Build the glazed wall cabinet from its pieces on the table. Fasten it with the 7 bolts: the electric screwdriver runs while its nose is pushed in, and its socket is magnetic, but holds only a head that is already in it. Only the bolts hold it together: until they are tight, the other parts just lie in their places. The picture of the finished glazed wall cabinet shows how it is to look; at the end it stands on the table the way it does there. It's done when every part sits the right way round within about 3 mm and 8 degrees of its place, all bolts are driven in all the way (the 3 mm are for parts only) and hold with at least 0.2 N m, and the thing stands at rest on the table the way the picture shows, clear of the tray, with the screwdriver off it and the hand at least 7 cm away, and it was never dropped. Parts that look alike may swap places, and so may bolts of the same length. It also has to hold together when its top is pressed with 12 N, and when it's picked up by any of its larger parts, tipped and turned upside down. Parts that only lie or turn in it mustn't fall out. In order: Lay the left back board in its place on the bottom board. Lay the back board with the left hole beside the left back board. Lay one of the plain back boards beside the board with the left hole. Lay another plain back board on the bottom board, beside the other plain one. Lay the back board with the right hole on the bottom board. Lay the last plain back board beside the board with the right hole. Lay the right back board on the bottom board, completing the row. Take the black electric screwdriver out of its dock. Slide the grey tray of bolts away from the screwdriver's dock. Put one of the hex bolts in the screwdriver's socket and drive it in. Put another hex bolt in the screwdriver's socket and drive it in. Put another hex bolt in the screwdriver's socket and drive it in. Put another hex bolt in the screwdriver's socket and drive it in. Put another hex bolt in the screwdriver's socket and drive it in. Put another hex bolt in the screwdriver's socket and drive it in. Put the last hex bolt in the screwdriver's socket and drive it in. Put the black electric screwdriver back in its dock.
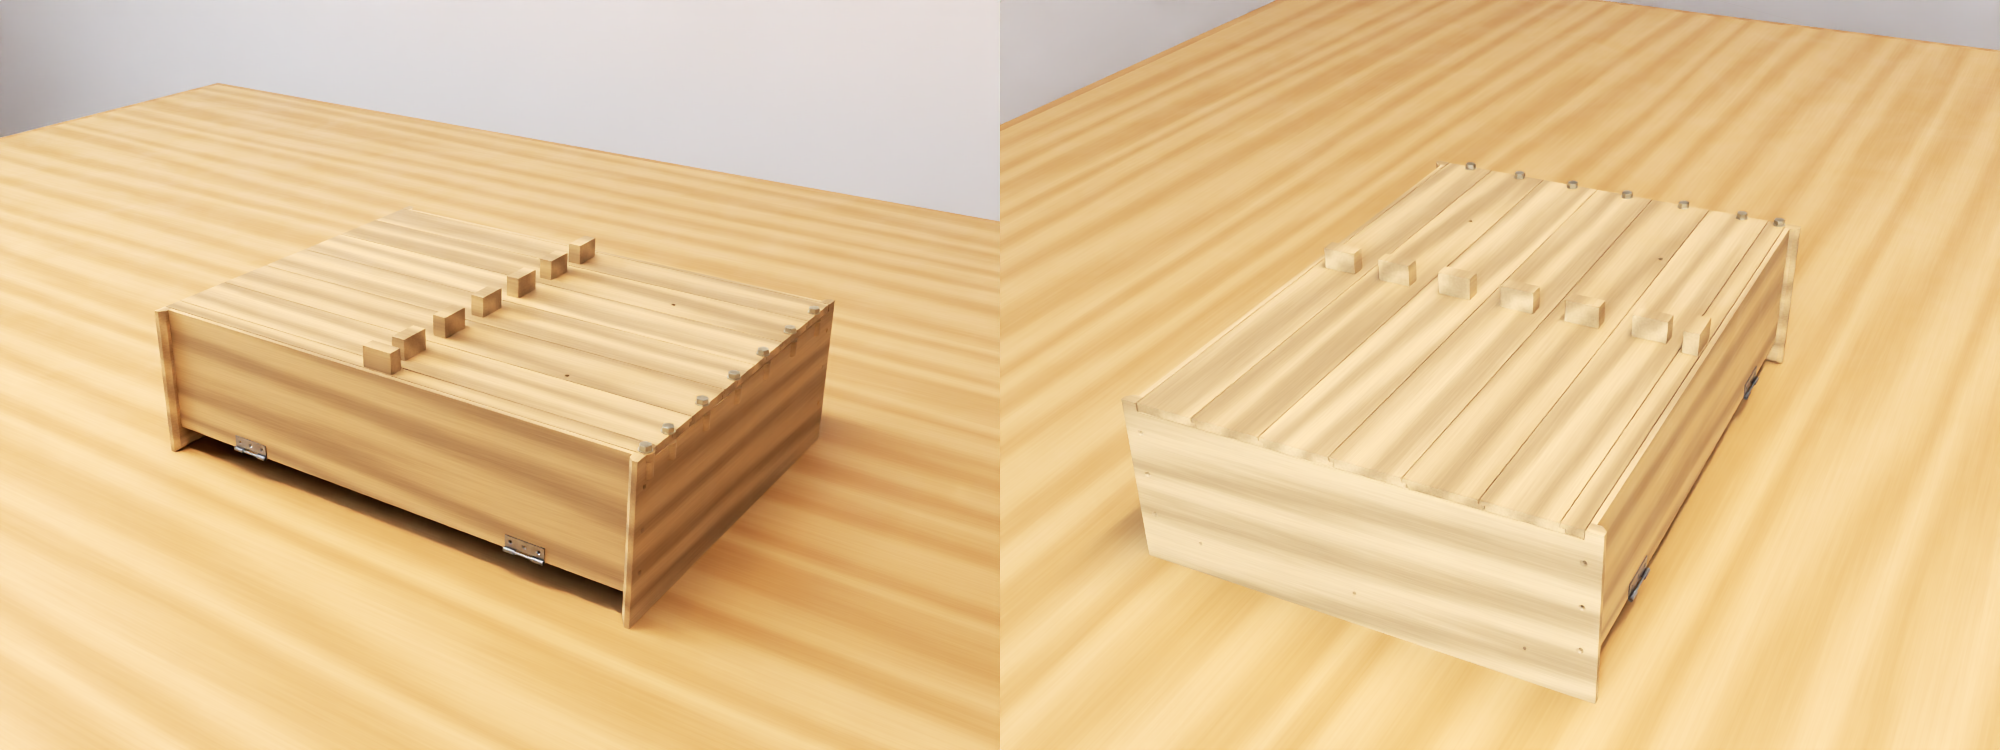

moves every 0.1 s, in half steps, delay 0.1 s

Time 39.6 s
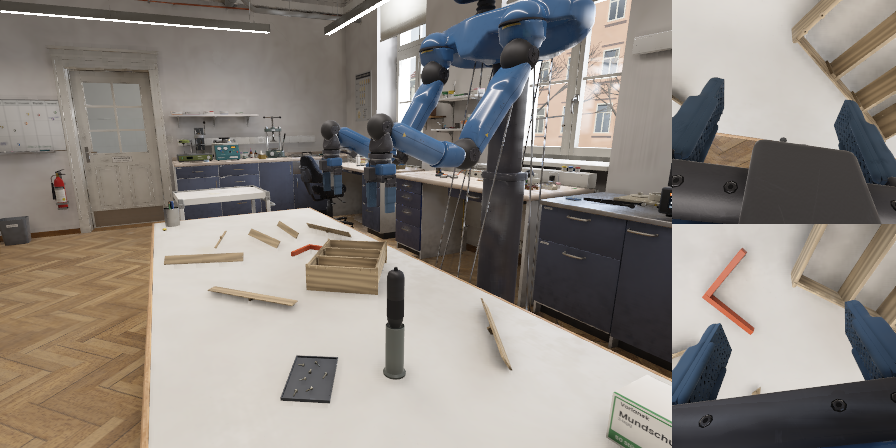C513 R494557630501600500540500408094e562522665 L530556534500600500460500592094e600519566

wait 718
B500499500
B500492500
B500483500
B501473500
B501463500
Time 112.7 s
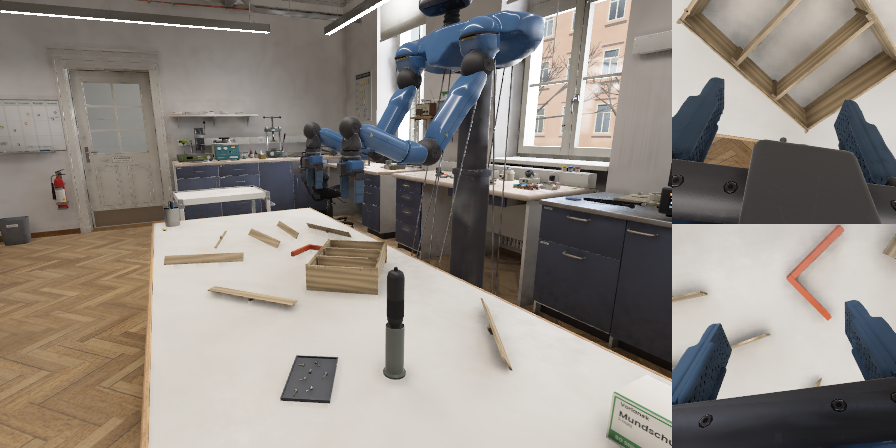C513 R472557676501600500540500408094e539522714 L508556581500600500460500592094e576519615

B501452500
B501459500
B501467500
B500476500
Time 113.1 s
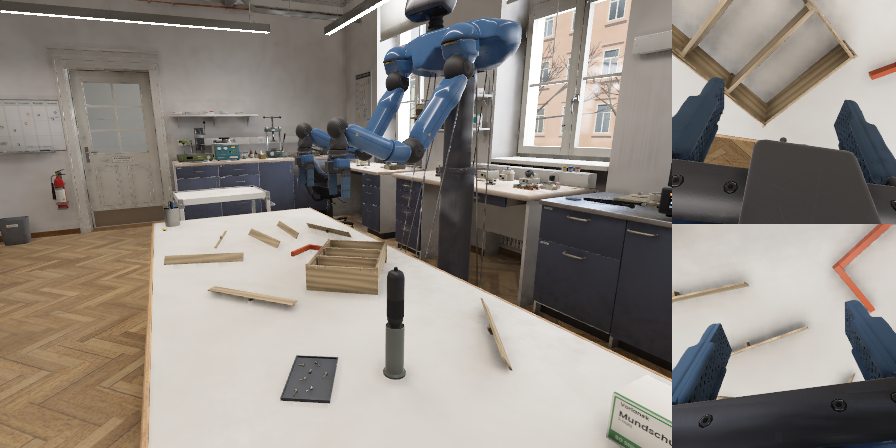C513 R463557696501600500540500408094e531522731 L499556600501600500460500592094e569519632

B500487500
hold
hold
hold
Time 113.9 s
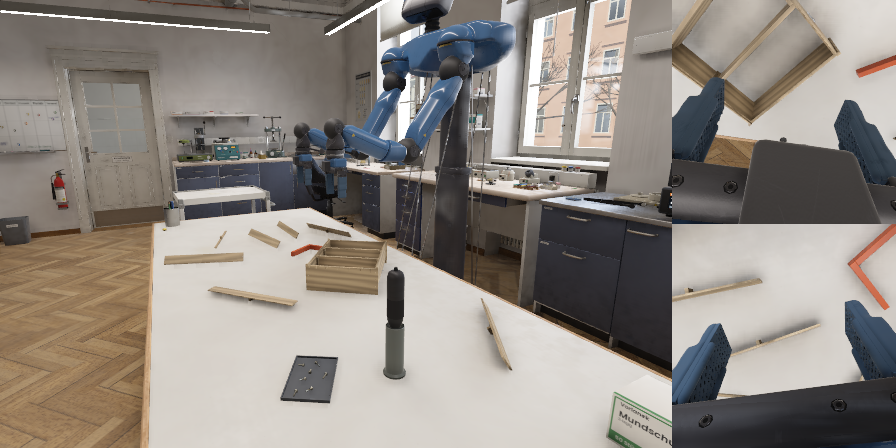C513 R462557699501600501540500408094e530522734 L498556603500600500460500592094e567519635

hold
hold
hold
hold
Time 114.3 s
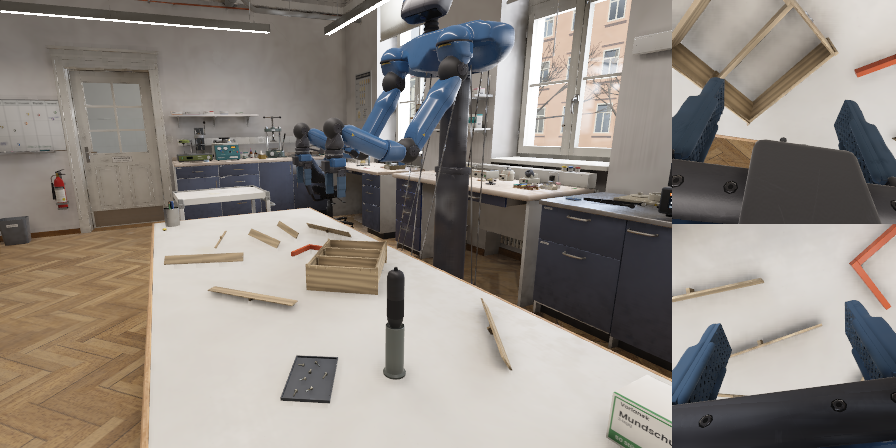C513 R462557699501600500540500408094e530522734 L497556603500600500460500592094e567519635

hold
hold
hold
hold
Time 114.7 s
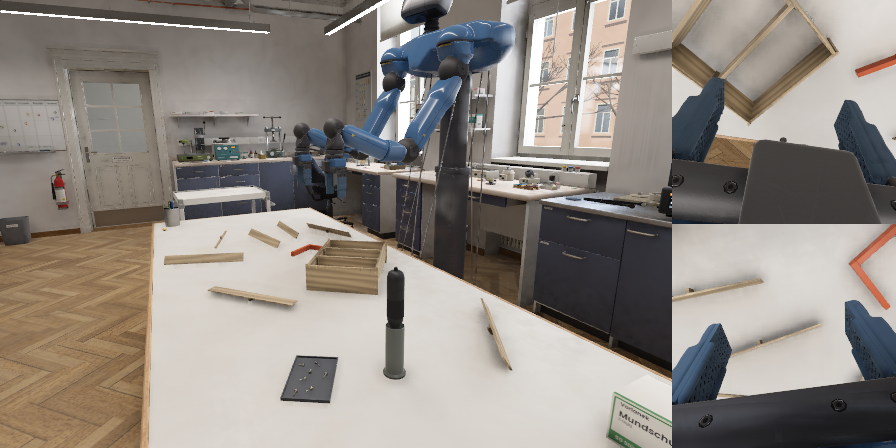C513 R462557699501600500540500408094e530522734 L497556603500600500460500592094e567519635

hold
hold
hold
hold
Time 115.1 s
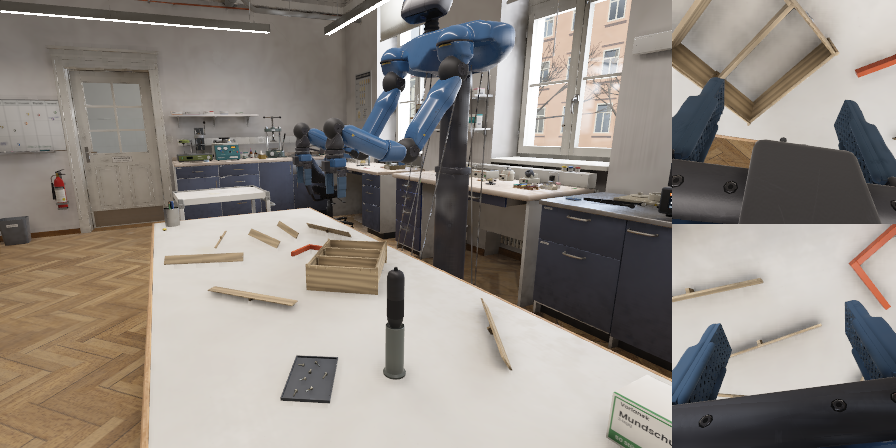C513 R462557699501600500540500408094e530522734 L497556603500600500460500592094e567519635

hold
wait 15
R500500500500500500495
R498506504500492502500
R495518508502480504484
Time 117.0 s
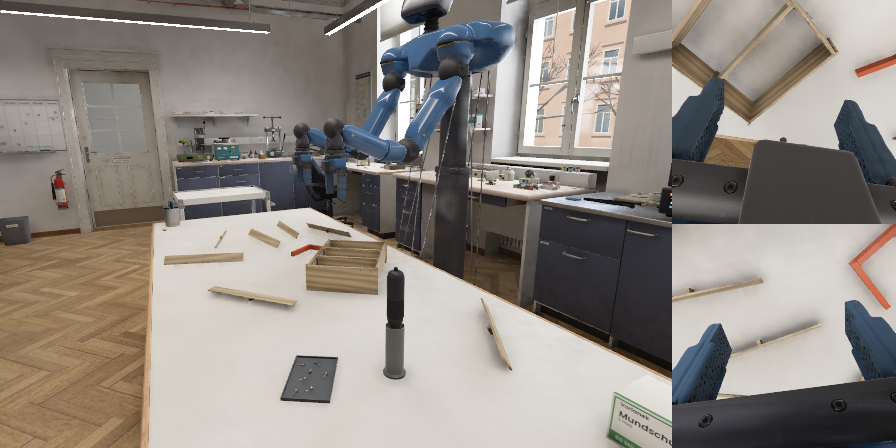C513 R462557699500600500541500409094e530522734 L497556603500600500460500592094e567519635

R493536513503466508500
R490552519505452513473
R490560521505444515500
R490562523505440515486
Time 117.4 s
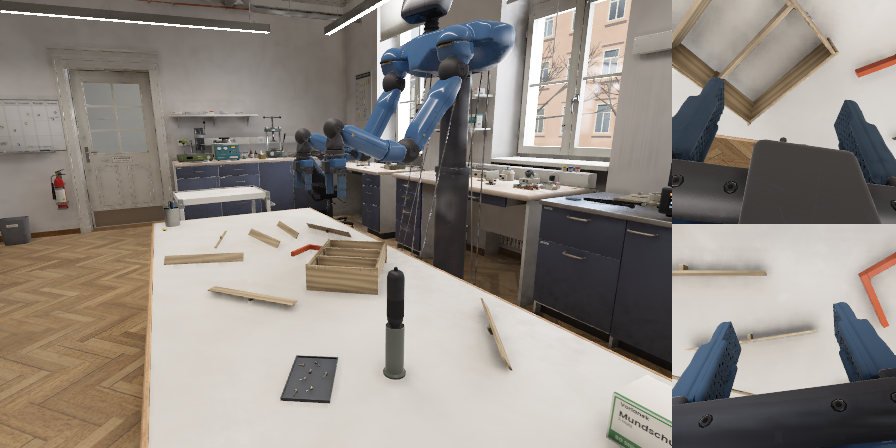C513 R460566702493600502566506425067e535526737 L497556603500600500460500592094e567519635

R488560523507438515500
R488558521506440517488
R488558523504440516500
R488558525505438515489
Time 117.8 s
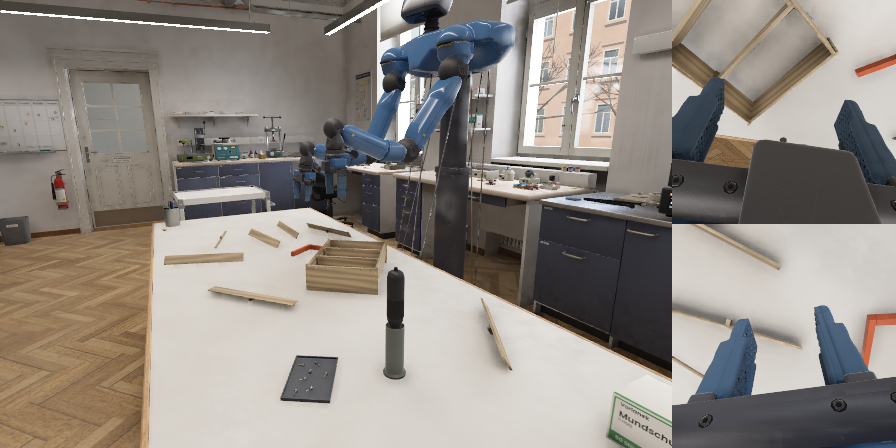C513 R457580707482598500591517462044e541529742 L497556603500600500460500592094e567519635

R486560521505440515500
R486564517504440516490
R488562517504440516500
R488556517505442515495
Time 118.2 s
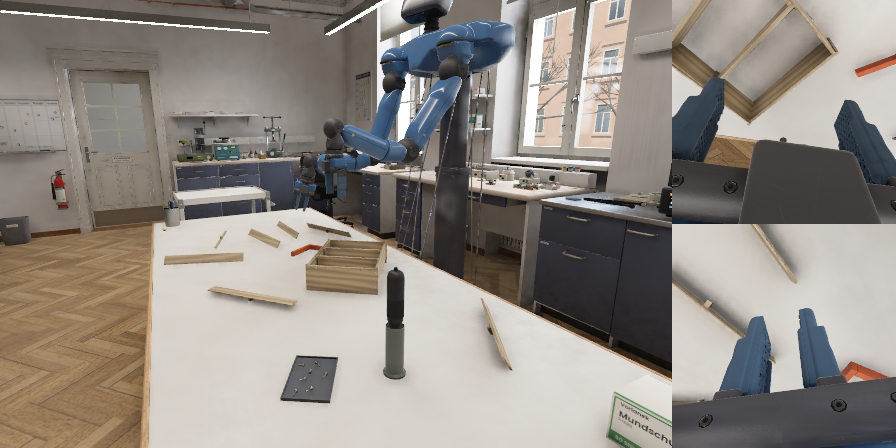C513 R454594712473596493596528507023e545531746 L497556603500600500460500592094e567519635

R491546513505452513500
R493534509503464510500
R497520506501480506500
R500508502
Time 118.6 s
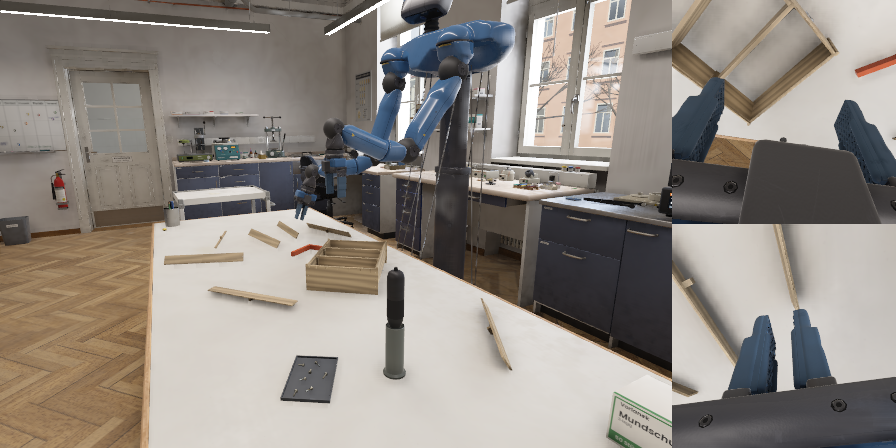C513 R452603714468594485586535538018e545531747 L497556603500600500460500592094e567519635

R500500500500498500500
hold
hold
hold
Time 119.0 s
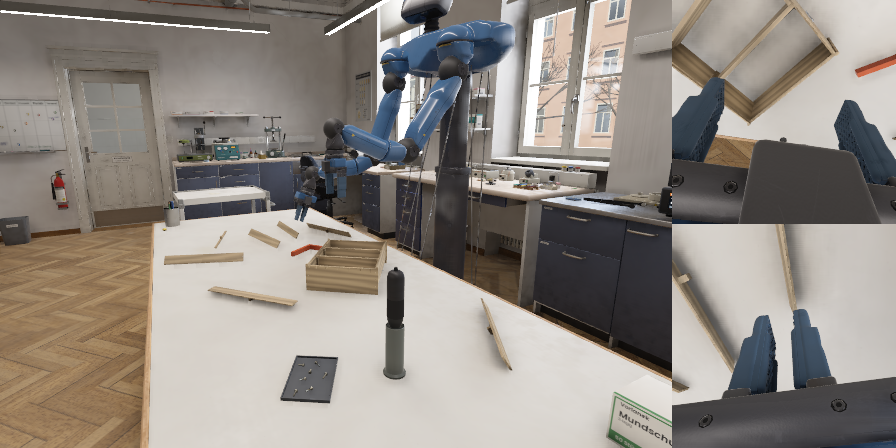C513 R452603714469594485585535540018e545531747 L497556603500600500460500592094e567519635

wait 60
R500504502
R498518502
R496534502
R492544503
R490546503
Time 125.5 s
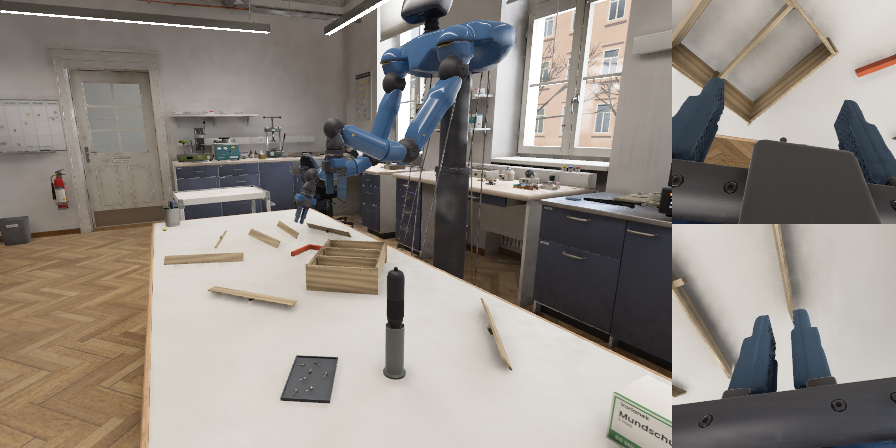C513 R452609715469594485585535540018e542530747 L497556603500600500460500592094e567519635

R490536503
R492526501
R492522499
R494522497
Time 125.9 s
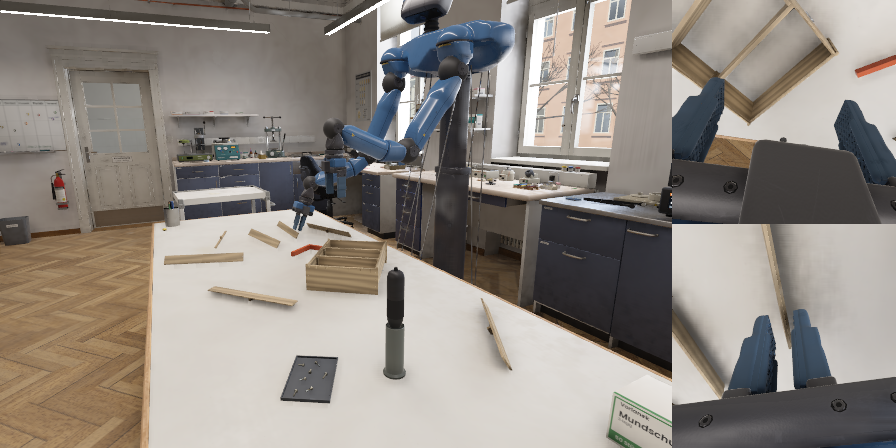C513 R449617715469594485585535540018e536528745 L497556603500600500460500592094e567519635

R494518497
R494514497
R498508498
hold
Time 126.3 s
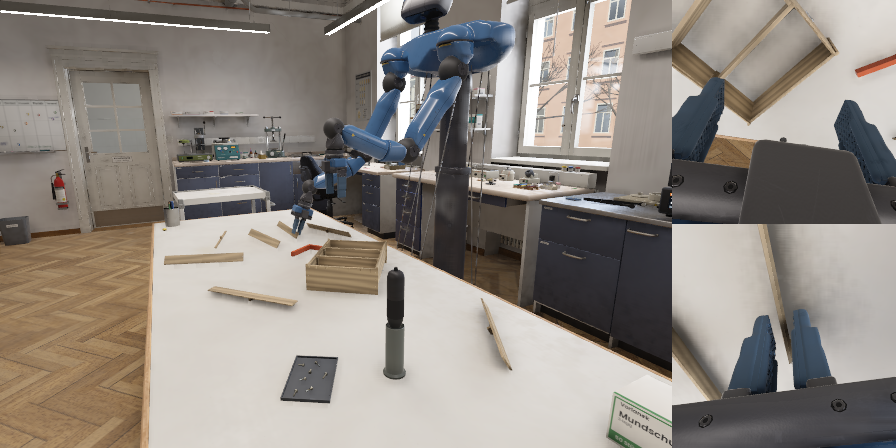C513 R448621714469594485585535540018e533526744 L497556603500600500460500592094e567519635

hold
R500498500500500500483
hold
hold
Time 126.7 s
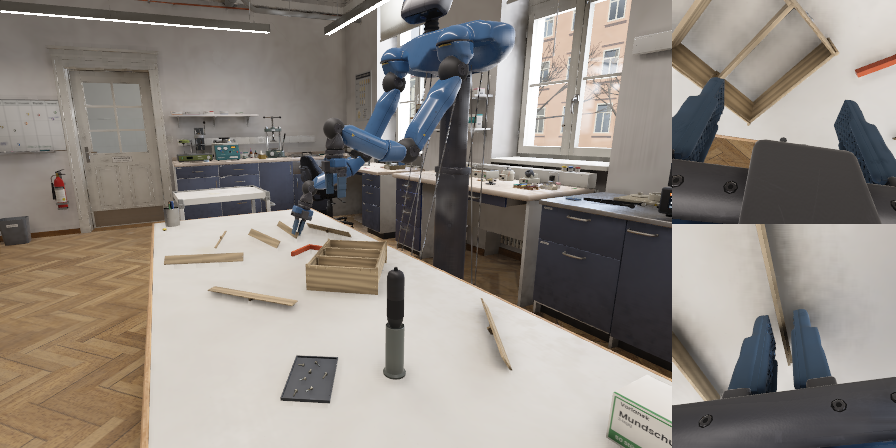C513 R448621714468594485585535540018e533526744 L497556603500600500460500592094e567519635

hold
hold
hold
R502494500
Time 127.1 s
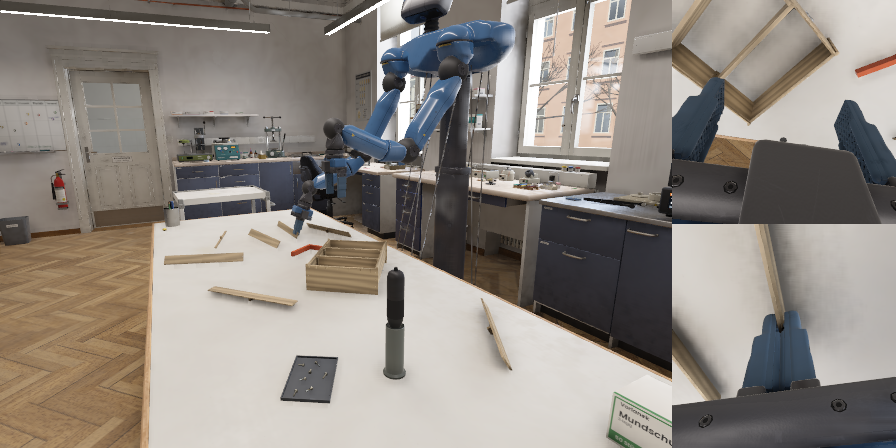C513 R448620714468594485585535540004e533526744 L497556603500600500460500592094e567519635

R500474500
R498452500
R502446500
R502454500
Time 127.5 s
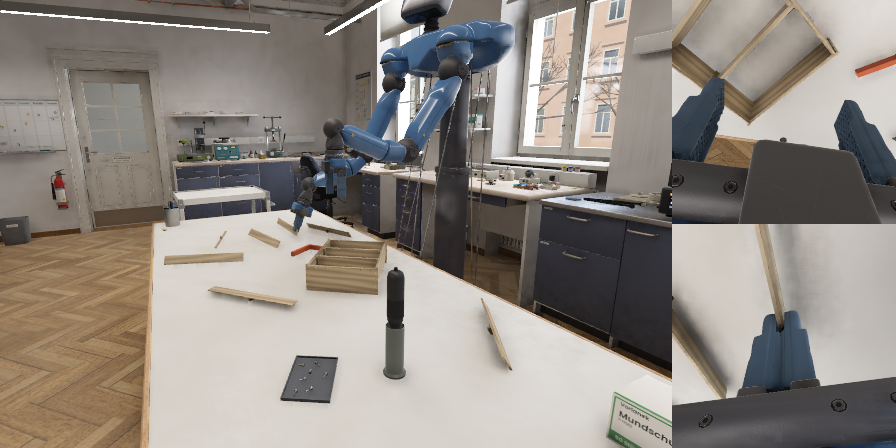C513 R448614714468594485585535540004e538528745 L497556603500600500460500592094e567519635

R502474500
hold
hold
hold
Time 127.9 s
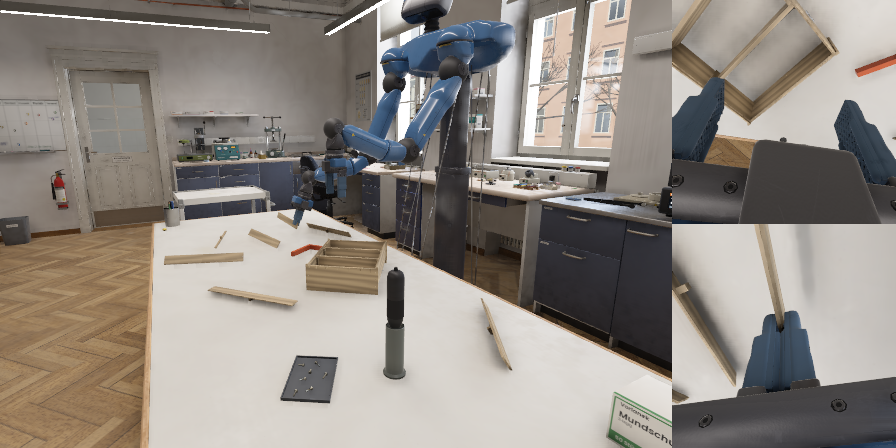C513 R448609714469594485585535540004e539529746 L497556603500600500460500592094e567519635

hold
hold
hold
hold
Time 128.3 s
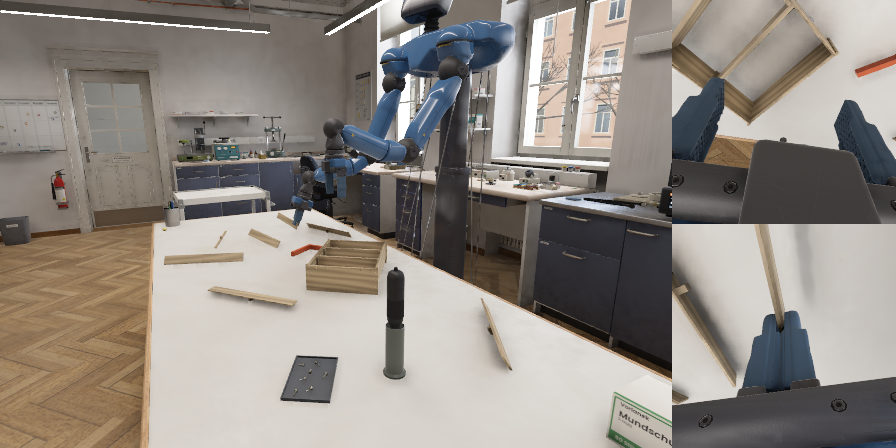C513 R448609714469594485585535540004e539529746 L497556603500600500460500592094e567519635

hold
hold
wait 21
R502492496500502498500 L501504506504496500494
R505478484497508494500 L504512516512484501500
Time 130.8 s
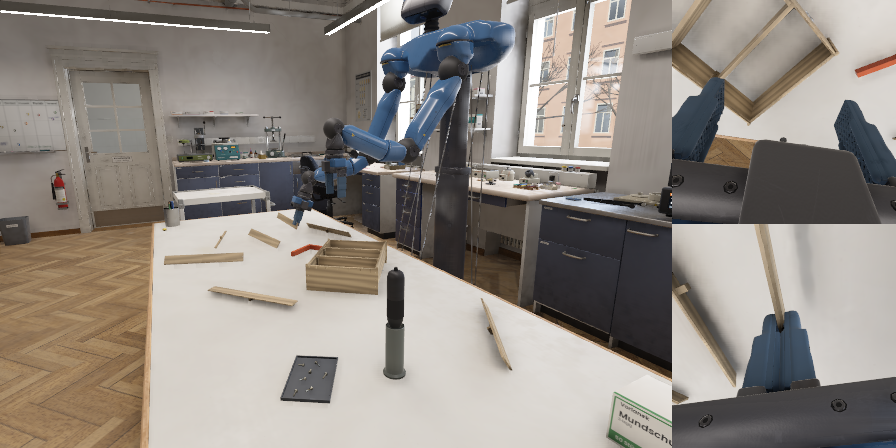C513 R448609714469594485585535540004e539529746 L497556603500600501460500591094e567519635

R511458469491514489500 L507522529520472500483
R514440453485522485500 L510530543530460501500
R518432441482528478500 L513536553536452501488
R522430440478530476500 L517540558538448500500
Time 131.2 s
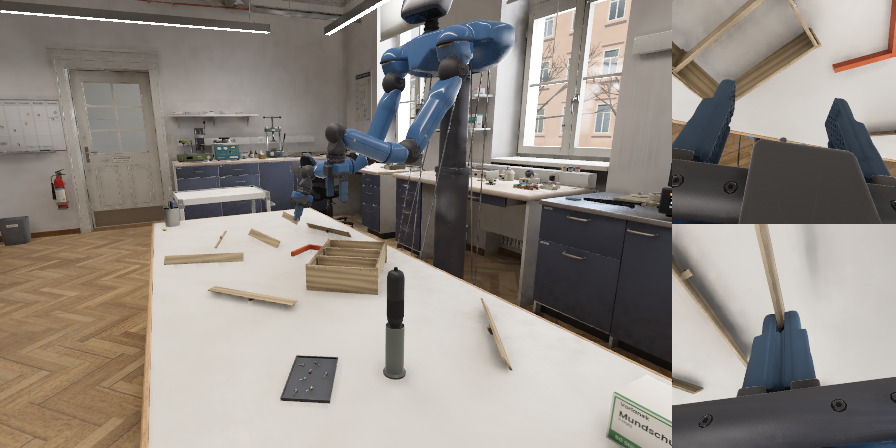C513 R451599706475595481592529525004e539529744 L499561611498598518439484577070e572521635

R524432438478530476500 L517540558540448500489
R522434436476532474500 L517538556540448502500
R521436430475536471500 L513538553538446502488
R521442424473538469500 L509540551538446502500
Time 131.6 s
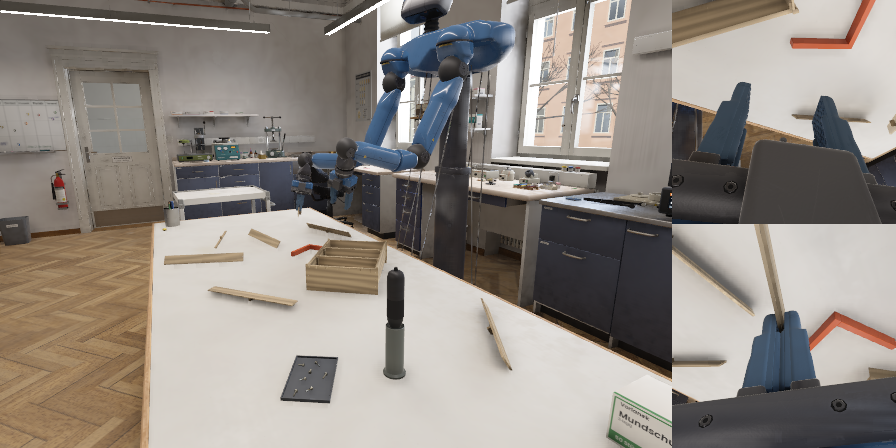C513 R455584692487594469599513497004e537527741 L503570623485589543415467540047e582527638

R524448416473540469500 L507538551540448502489
R527456410471542467500 L507536551538450502500
R529466406469542465500 L508530545532456501496
R531476407467544465500 L507520535524466500500
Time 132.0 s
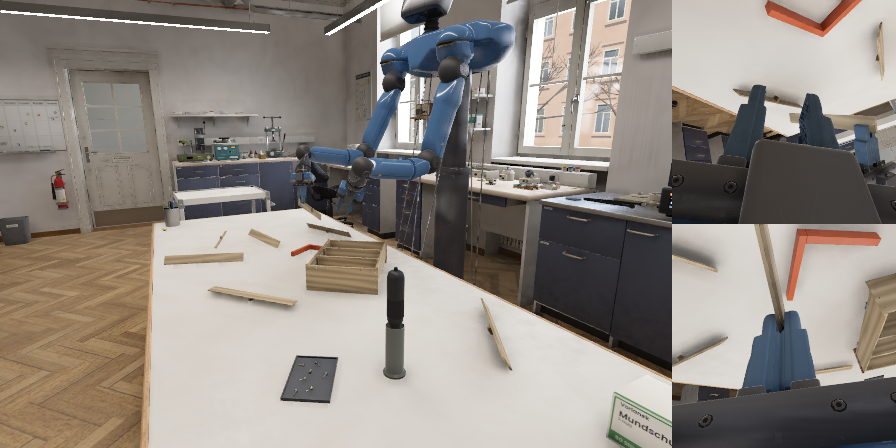C513 R461574674497588453593485467004e534525737 L504579635465575557408461494026e594532644

R531486409467546467500 L504512520516480502500
R526500412469544465500 L501506508508492501500
R522512414469544465500 L500502500502498500500
R522522416469544467500
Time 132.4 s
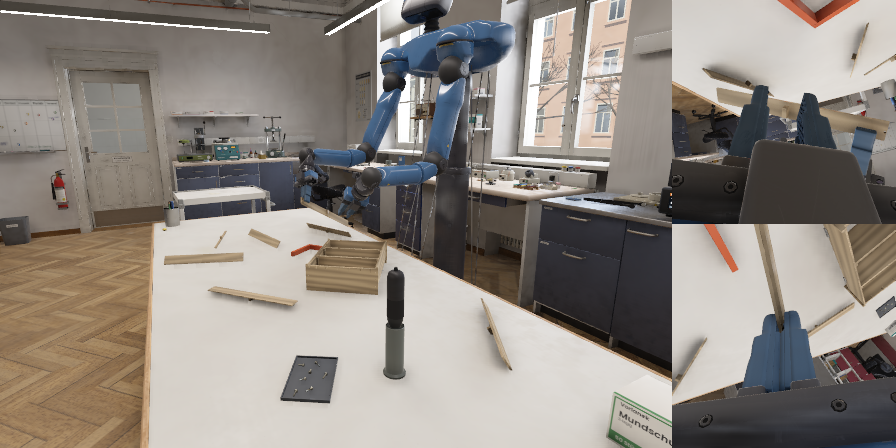C513 R467572654499575434570453446004e536525734 L505581639457569559410463478026e597533646

R521528428474538473500
R513524447482526480500 L502500500
R507518469489516489500
R503508488494508495500
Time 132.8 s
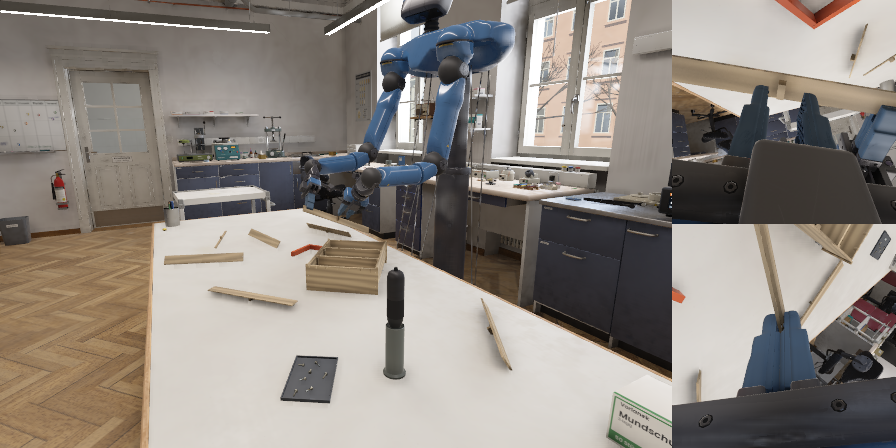C513 R470577639495564423545433441004e537525731 L505581638457569559410462478026e597533646

hold
L500500502
hold
hold
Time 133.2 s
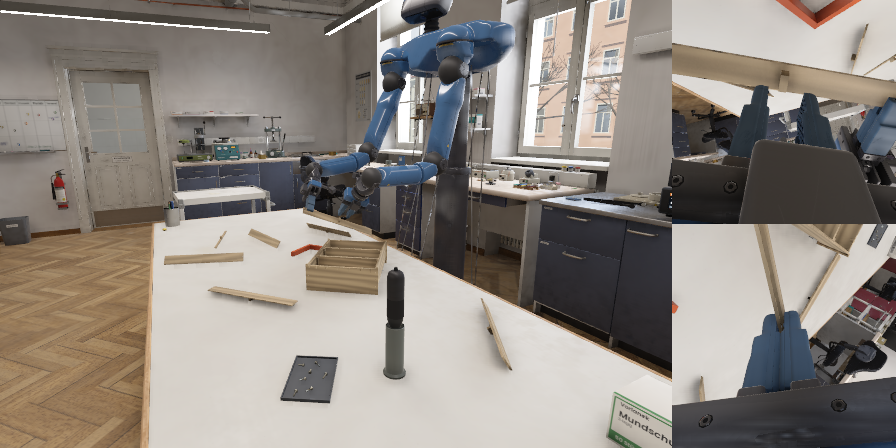C513 R471577638494562422543431441004e538525731 L505581638457569559410462478026e597533646

R500500500
hold
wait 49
L497506506
L493514513
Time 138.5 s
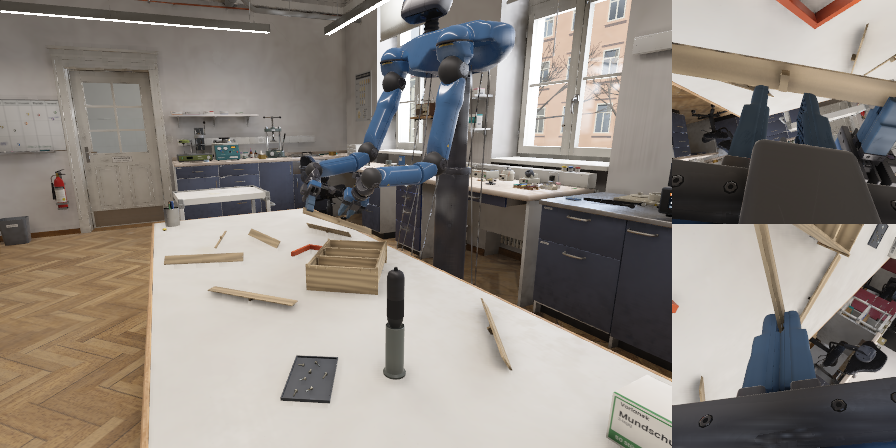C513 R471578638493562422543431441004e538525731 L505581639457569559410462478026e597533646

L486520519500498500500
L484524521
L486522519
L491516515
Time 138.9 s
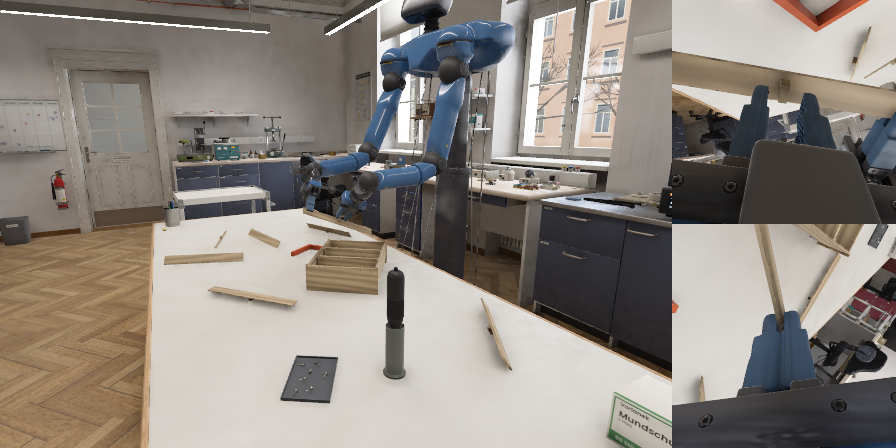C513 R471578638493562422543431441004e538525731 L502586643457569559410463478026e596533647

L493510511
L493508507
L495506506
hold
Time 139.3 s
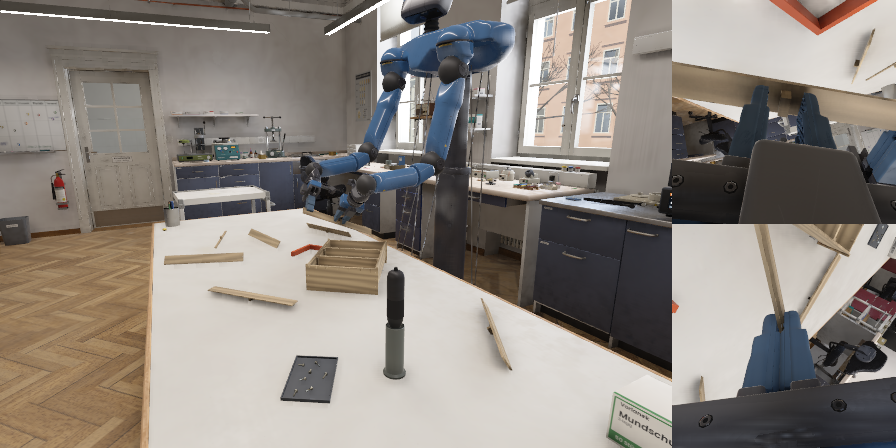C513 R471578638493562422543431441004e538525731 L500589645457569558410463478026e595533647

hold
L500500500500500500474
hold
hold
L500498500
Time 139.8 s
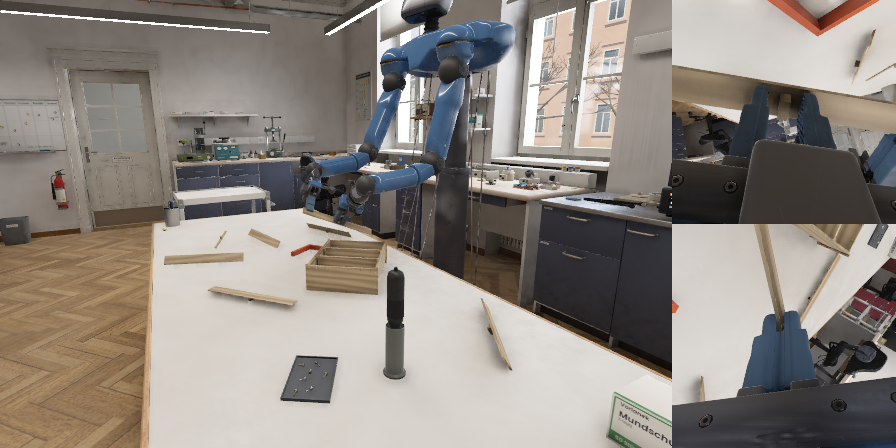C513 R471578638493562422543431441004e538525731 L500589645457569559410463478013e595533647

hold
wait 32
R500500500500500500516
hold
hold
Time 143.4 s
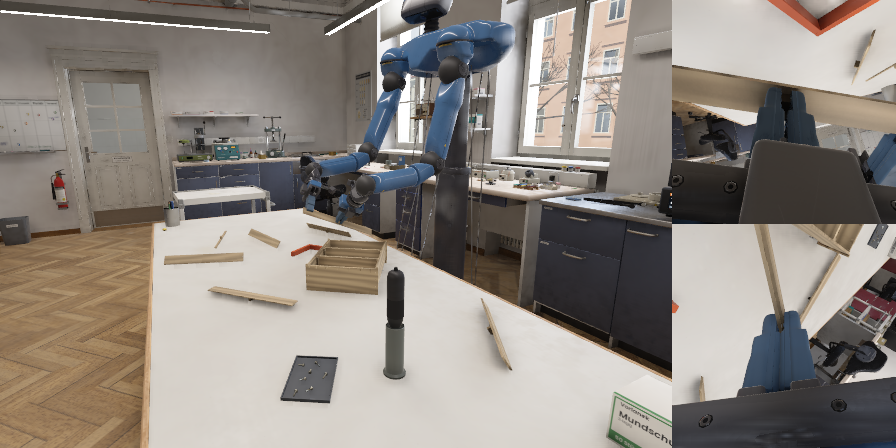C513 R471578638494562422543431441005e538525731 L500589645457569558410463478006e595533647

hold
hold
R501492508
R502480520
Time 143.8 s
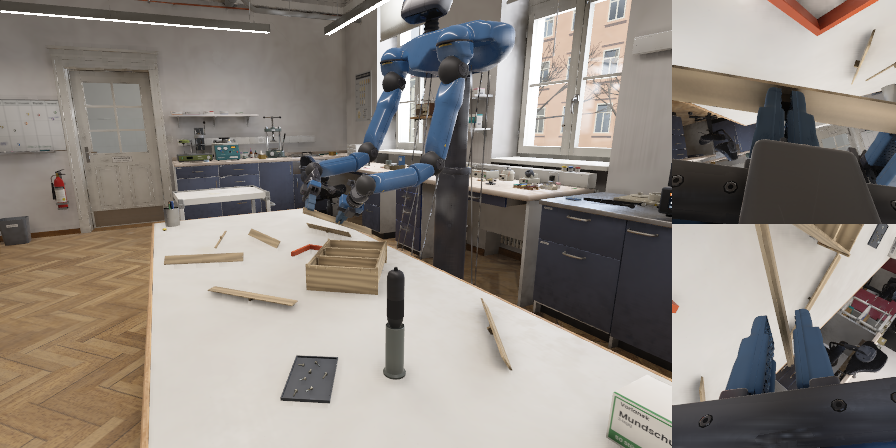C513 R471577639494562422543431441020e538525731 L500589645457569559410463478006e595533647

R503468530500500502500
R501456534500498504505
R495444516499496514500 L505492490498494496500
R487430487498492524503 L513482473497486490500
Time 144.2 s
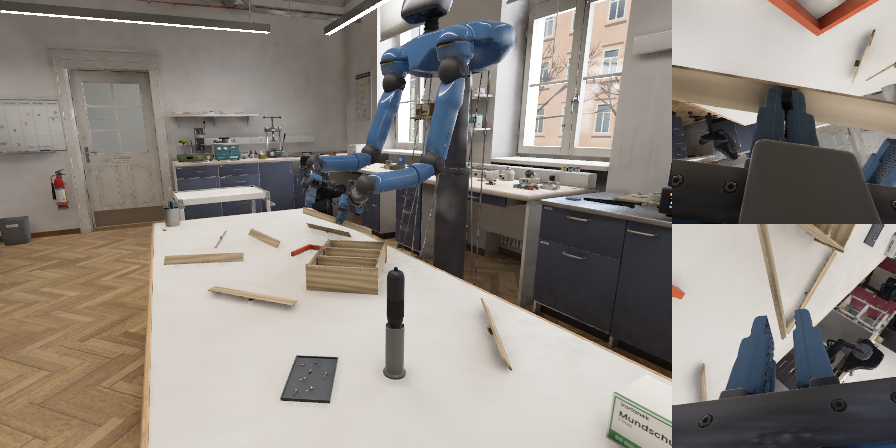C513 R470568645491562422547433442020e542528736 L500588644457569557410464476006e595533647

R485424464497490532500 L523474450496476484500
R482422456497490536504 L531466427492466475500
R480424454499490536500 L534468413491458471500
R478422452497490536500 L535474407491454469500
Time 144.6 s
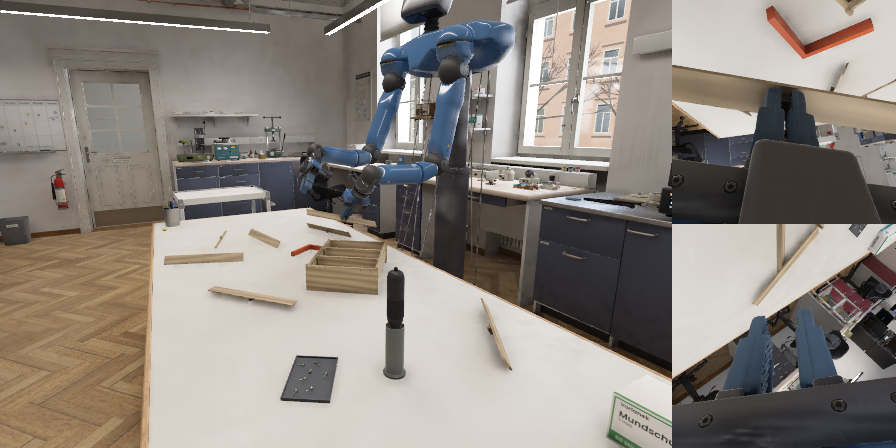C513 R466551636482557420567447447024e540526732 L506582630457579543413477456006e599534647

R482426454497490534500 L539482405489454467500
R486430458497492534500 L541488403489452465500
R489442465497494528500 L543496404489452465500
R493456473498494520500 L543506402489452467500
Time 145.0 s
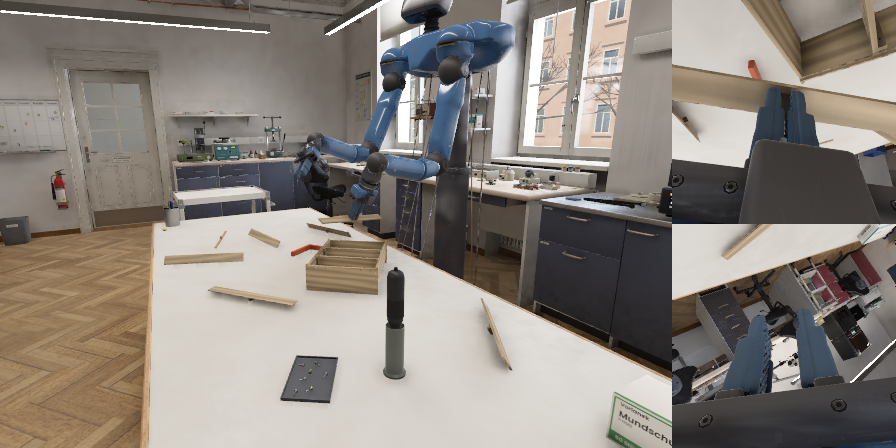C513 R463536627474550417581464453024e537524727 L515579609467592523430493429006e598533644

R496474484499496512505 L541518403487452467500
L541526405487454465500
L541532407489454467500
R500500502500500500497 L539538411489456469500
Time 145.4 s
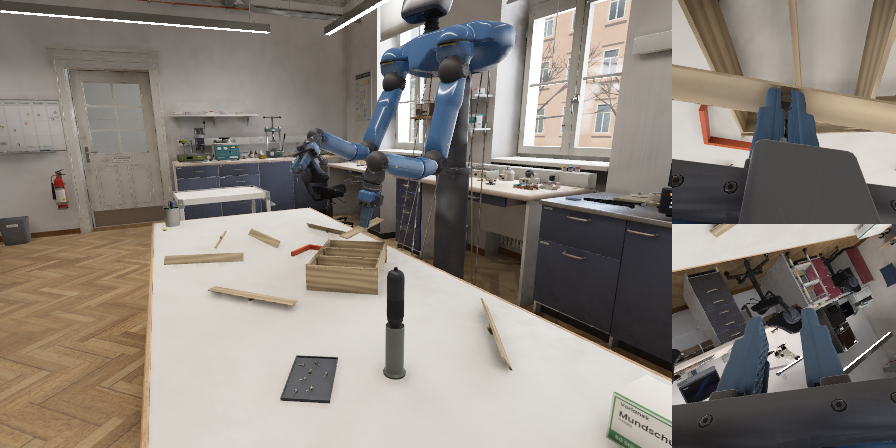C513 R462533625473548417583468455029e537523725 L524584588486599507459500409006e592530637

L535542427490464475500
L527542452494476481500
L518540476497486490500
L509536491496494496500
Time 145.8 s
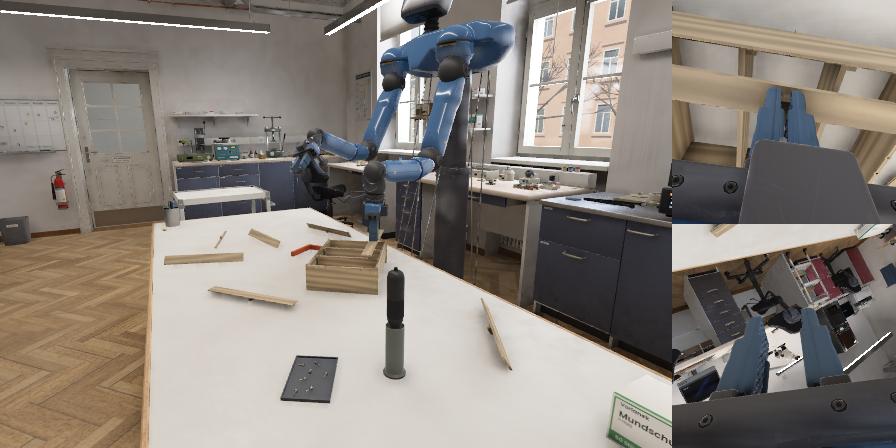C513 R462533625473549417583469455026e537523725 L530594577500600501478501403006e588528631

L504526498
hold
hold
L500500500
hold
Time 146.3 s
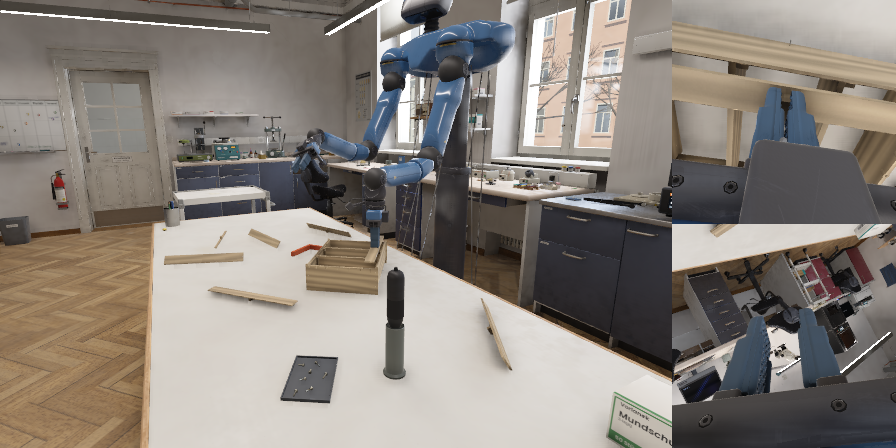C513 R462533625473548417583468455026e537523725 L530597577500600500478500402006e588527631

hold
hold
hold
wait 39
L500504500
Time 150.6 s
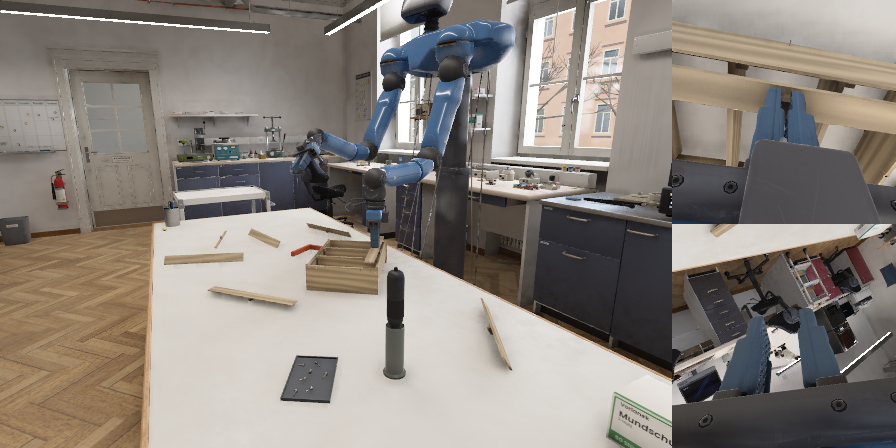C513 R462533625473548417583468455026e537523725 L530597576500600500478500402006e588527631

L502512500
L502518500
L502516500
L500512500
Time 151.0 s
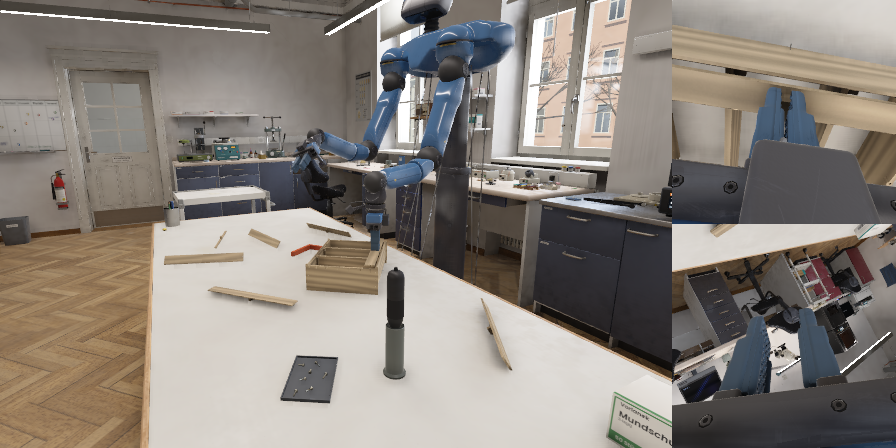C513 R462533625473548417583468455026e537523725 L531601576500600500478500402006e588527631

L500510500
L500506500
L500504500
hold
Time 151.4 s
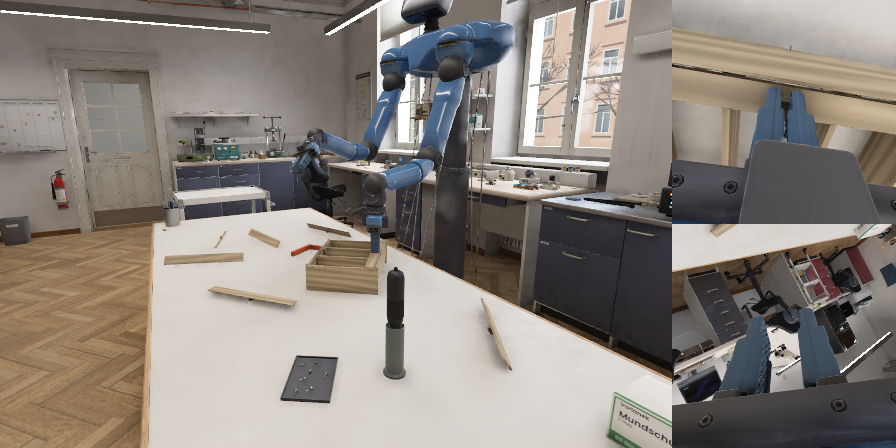C513 R462533625473548417583468455026e537523725 L531602576500600500478500402006e587527631

hold
hold
R500500498
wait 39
L502502500
L504500498
hold
